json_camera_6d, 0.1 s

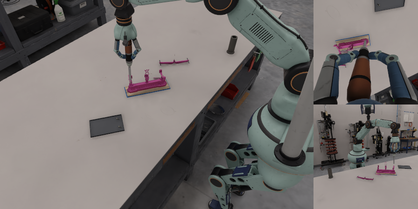R -127 -215 1018, -2 68 73, -91 -31 27, 22, tips 0 -26 145, 14 6 143, -14 7 143. Base. Camera 836, -1 -69 -73
{"arm": {"position": [-0.127, -0.215, 1.018], "rotation": [-0.412, 0.665, -0.623, -0.911, -0.312, 0.269], "gripper": 0.022, "thumb": [0.000, -0.026, 0.145], "index": [0.014, 0.006, 0.143], "middle": [-0.014, 0.007, 0.143]}, "base": [0.000, 0.000, 0.000]}

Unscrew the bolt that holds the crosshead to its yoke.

{"arm": {"position": [-0.126, -0.215, 1.018], "rotation": [-0.654, 0.545, -0.524, -0.756, -0.491, 0.433], "gripper": 0.007, "thumb": [0.001, 0.004, 0.128], "index": [-0.008, -0.014, 0.124], "middle": [0.007, -0.011, 0.126]}, "base": [0.000, 0.000, 0.000]}
